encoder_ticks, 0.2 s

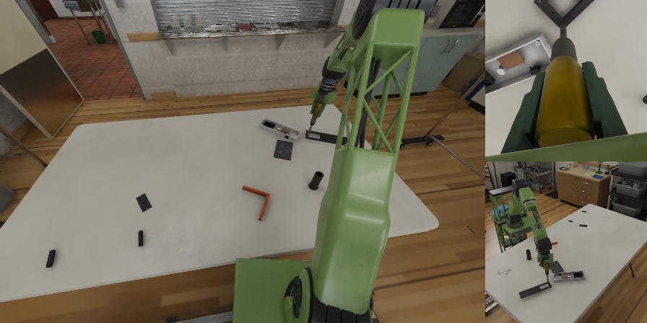R joints 13 44 88 5 57 25, 897 -173 169, -11 10 -99, -66 -75 -1, 34. Torso joints 587. Base. Head 2 48. Camera 19 197 747, 67 2 -74, 3 -100 0
2193,2543,3044,2102,2696,2335,34,587,0,0,2048,2070,2593

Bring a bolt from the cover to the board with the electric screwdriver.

2193,2543,3044,2102,2695,2335,25,587,0,0,2048,2070,2593
